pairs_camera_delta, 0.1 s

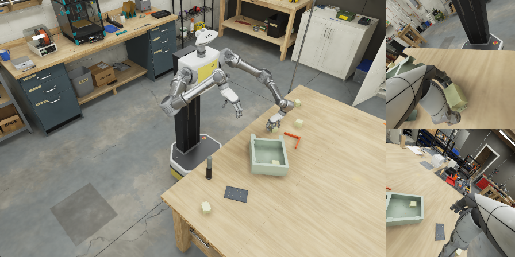R 233 -112 1642, 1 74 68, 71 47 -52, 104, tips 9 -10 133, 25 112 135, 7 113 135, -11 113 131. L 660 -8 2240, 19 74 65, 95 -29 5, 65, tips 12 -10 134, 26 -92 136, 7 -91 136, -11 -43 71. Base. Camera 1554, -1 -74 -68

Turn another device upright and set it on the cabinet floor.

R: position x=+0 y=+0 z=+0 | L: position x=+1 y=+0 z=+0 rotation rx=+0.0 ry=+0.0 rz=+0.0 grip=-3 thumb thumb_x=+0 thumb_y=-2 thumb_z=+0 index index_x=+0 index_y=+2 index_z=+0 middle middle_x=+0 middle_y=+2 middle_z=+0 ring ring_x=+0 ring_y=+0 ring_z=+0 | base forward=+0 left=+0 turn_left=+0.0
